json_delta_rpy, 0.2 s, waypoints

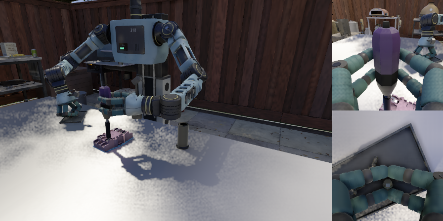R 443 -114 2, -6 26 -96, 98 22 0, 0, tips 19 -6 109, 19 6 109, -19 7 108, -19 -6 108. L 554 249 175, 30 -95 -1, -95 -30 0, 27, tips 19 20 130, 19 -23 131, -19 -23 131, -19 20 130. Base. Camera 998 734 375, -82 -47 -34, -50 87 1

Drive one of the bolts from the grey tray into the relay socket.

{"right": {"position": {"x": 0.1, "y": 0.3, "z": -1.1}, "rotation": {"roll": 0.1, "pitch": 0.0, "yaw": 0.0}, "thumb": {"thumb_x": 0.0, "thumb_y": 2.4, "thumb_z": -1.5}, "index": {"index_x": 0.0, "index_y": -3.8, "index_z": -2.6}, "middle": {"middle_x": 0.0, "middle_y": -2.8, "middle_z": -1.4}, "ring": {"ring_x": 0.0, "ring_y": 2.9, "ring_z": -1.4}}, "left": {"position": {"x": 0.9, "y": 2.0, "z": -1.9}, "rotation": {"roll": 0.3, "pitch": 0.0, "yaw": 0.0}, "grip": 0.11, "thumb": {"thumb_x": 0.0, "thumb_y": -25.7, "thumb_z": -12.6}, "index": {"index_x": -1.0, "index_y": 39.0, "index_z": -21.0}, "middle": {"middle_x": 0.0, "middle_y": 39.1, "middle_z": -21.2}, "ring": {"ring_x": -1.0, "ring_y": -38.1, "ring_z": -21.1}}, "base": {"forward": 0.1, "left": 0.1, "turn_left": 0.0}}
